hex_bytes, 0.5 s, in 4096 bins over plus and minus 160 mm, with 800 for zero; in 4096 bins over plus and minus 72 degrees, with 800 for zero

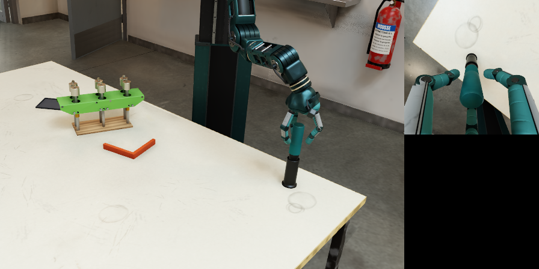R 321 639 1240, 0 100 1, -90 0 44, 54, tips 0 -35 153, 31 18 153, -30 18 153. Base. Camera 1572, 2 46 89, 100 -5 0

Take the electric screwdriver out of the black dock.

7F3814A58800800800A2B800800800800800800800800800800800800
